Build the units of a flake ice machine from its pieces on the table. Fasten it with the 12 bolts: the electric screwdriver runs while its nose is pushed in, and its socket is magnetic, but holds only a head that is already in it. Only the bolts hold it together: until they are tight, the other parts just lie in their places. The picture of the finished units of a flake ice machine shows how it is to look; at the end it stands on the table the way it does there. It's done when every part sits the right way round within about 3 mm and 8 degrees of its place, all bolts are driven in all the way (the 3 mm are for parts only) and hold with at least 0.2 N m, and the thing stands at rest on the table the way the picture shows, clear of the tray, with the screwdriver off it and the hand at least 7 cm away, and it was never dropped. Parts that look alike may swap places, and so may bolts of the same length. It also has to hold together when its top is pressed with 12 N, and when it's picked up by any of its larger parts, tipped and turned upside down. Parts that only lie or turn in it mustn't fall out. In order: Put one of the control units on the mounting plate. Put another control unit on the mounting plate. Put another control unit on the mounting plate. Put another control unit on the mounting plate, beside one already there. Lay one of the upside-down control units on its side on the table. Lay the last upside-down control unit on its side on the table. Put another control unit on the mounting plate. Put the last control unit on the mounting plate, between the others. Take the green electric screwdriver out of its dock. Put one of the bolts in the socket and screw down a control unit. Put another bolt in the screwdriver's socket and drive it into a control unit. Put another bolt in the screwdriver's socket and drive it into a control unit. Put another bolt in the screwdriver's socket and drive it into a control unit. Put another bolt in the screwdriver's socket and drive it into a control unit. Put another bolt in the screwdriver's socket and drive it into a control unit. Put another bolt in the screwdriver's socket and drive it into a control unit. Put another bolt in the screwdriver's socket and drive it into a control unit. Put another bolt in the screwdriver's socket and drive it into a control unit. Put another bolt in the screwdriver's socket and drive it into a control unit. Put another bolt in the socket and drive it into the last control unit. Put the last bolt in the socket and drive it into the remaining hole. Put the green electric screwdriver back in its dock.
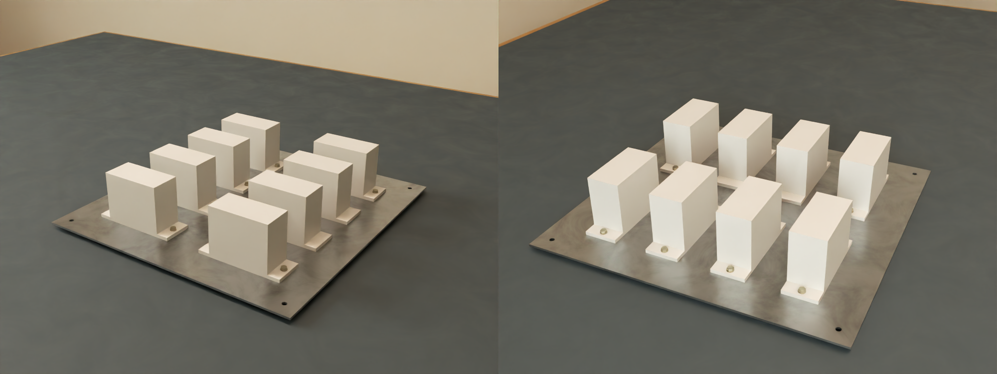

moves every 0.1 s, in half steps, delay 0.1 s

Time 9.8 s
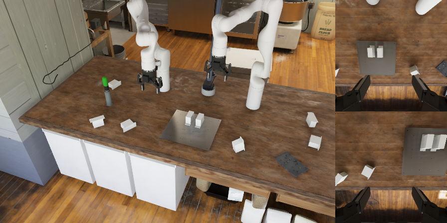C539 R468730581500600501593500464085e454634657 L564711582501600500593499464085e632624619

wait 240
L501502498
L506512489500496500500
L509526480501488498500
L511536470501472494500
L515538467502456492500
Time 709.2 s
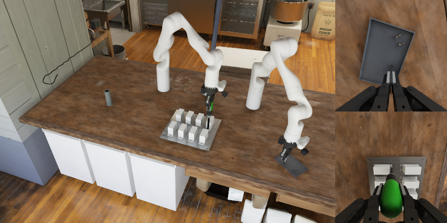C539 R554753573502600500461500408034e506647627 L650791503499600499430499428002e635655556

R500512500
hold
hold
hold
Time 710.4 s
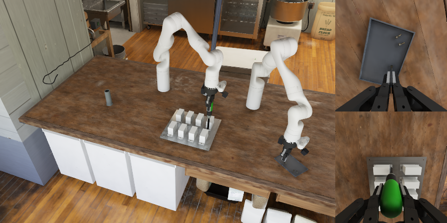C539 R554754573502600500461501408034e506647627 L650791503499600499430499428002e635655556

hold
hold
R498512499
hold
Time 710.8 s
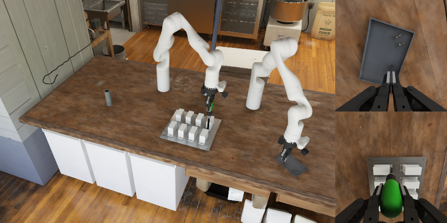C539 R554754573502600500462501408034e506647627 L650791503499600499430499428002e635655556

hold
R500514500
hold
hold
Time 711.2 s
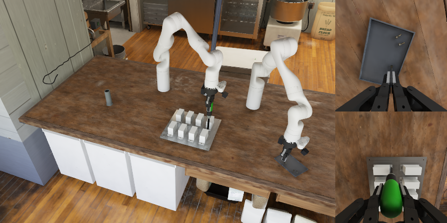C539 R554754573502600500461501408034e506648627 L650791503499600499430499428002e635655556

hold
hold
hold
hold
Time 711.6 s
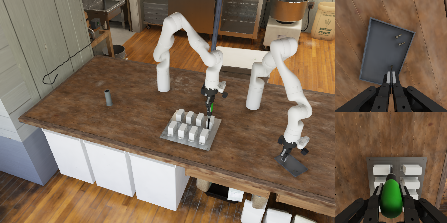C539 R554754573502600500461501408034e506648627 L650791503499600499430499428002e635655556

hold
hold
R500512500
hold
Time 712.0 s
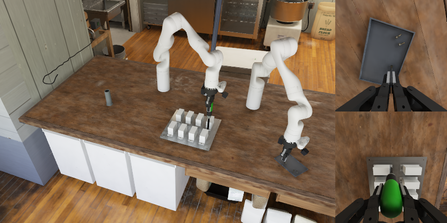C539 R554754573502600500461501408034e506648627 L650791503499600499430499428002e635655556

hold
L497506501
R500514500 L497512501
L497516501503500499500
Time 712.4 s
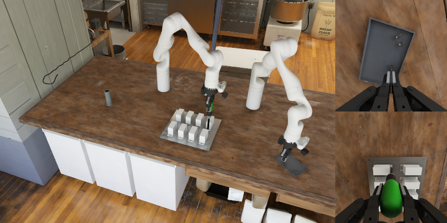C539 R554754573502600500461501408034e506648627 L650792503499600499430499428002e635655555

L498514499
L503510495
L509504491
L513500489
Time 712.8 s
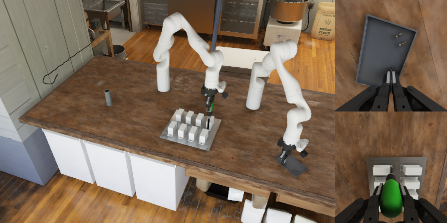C539 R555755573502600500461501408034e506648627 L650794502500600500430500428002e635657554

L513498489
L513500489
L513498489
L509498491
